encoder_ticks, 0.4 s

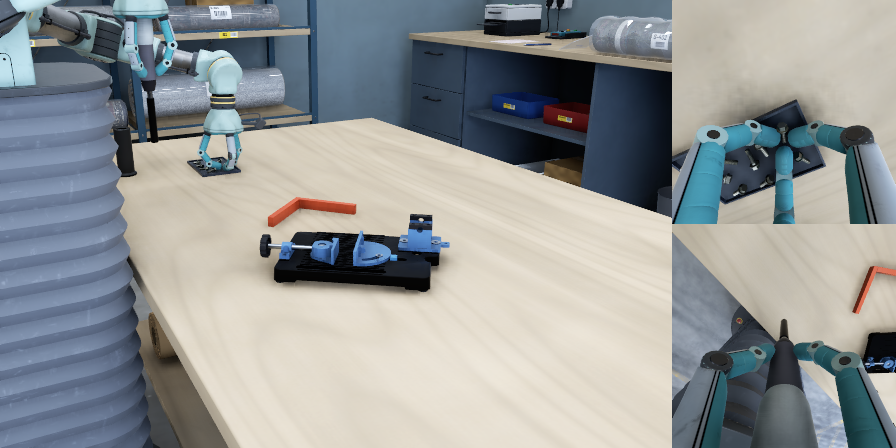R joints 112 -8 -92 104 -100 96 -30, 311 135 290, 1 0 -100, 35 -94 0, 23, tips 0 -19 146, 17 10 146, -16 10 146. L joints 64 49 -80 69 -125 92 -95, 527 401 5, -7 -6 -100, 7 -100 6, 11, tips 0 13 133, 12 -6 132, -12 -7 132. Torso joints 367. Base. Camera 49 -1140 438, 43 84 -34, 89 -46 -1
3322,1958,1006,3236,915,3142,1712,23,0,-19,146,17,10,146,-16,10,146,2778,2610,1137,2831,626,3092,967,11,0,13,133,12,-6,132,-12,-7,132,367,0,0,2048

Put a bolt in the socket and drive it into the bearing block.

3323,1958,1006,3235,916,3142,1710,8,1,4,133,-15,-9,123,16,-6,124,2775,2608,1138,2827,625,3087,967,8,0,10,133,9,-5,133,-9,-6,133,367,0,0,2048
